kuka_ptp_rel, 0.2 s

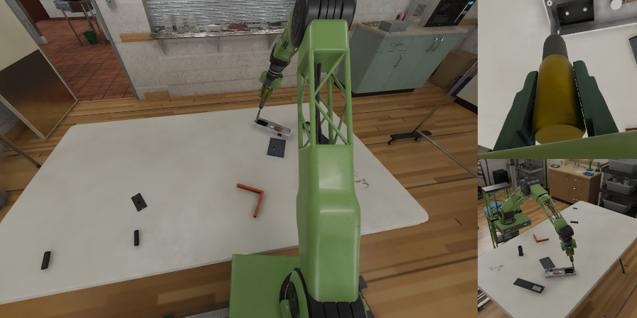R joints -2 47 77 17 59 22, 997 85 198, -1 25 -97, -50 -84 -21, 34. Torso joints 587. Base. Head 2 48. Camera 19 197 747, 67 2 -74, 3 -100 0

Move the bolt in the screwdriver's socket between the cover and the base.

PTP_REL {A1 0.38, A2 -0.21, A3 0.80, A4 1.15, A5 -0.71, A6 -1.22}
GRIP(0.0)
